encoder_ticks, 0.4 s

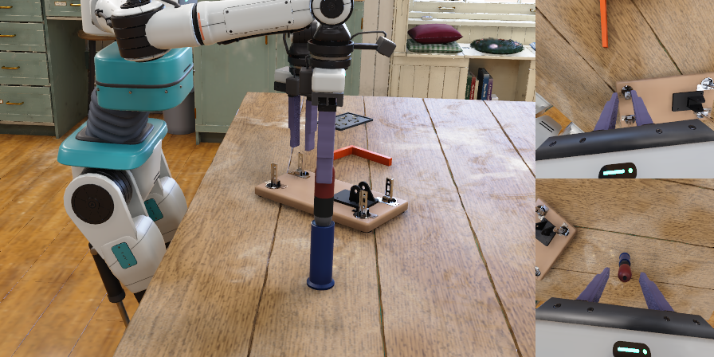R joints 89 69 -78 69 -95 100 0, 474 -546 214, 0 0 -100, -1 -100 0, 70. L joints 92 -2 -105 82 -87 76 -39, 415 -75 94, 1 0 -100, 84 -54 1, 30. Torso joints 355. Base. Camera 485 -1640 619, -9 93 -36, 100 10 1
3057,2832,1164,2834,971,3191,2049,70,3093,2025,859,2983,1063,2912,1605,30,355,0,0,2048

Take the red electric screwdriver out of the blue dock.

2979,2839,1150,2841,978,3099,2049,70,3120,2189,848,3115,1057,2905,1760,10,355,0,0,2048
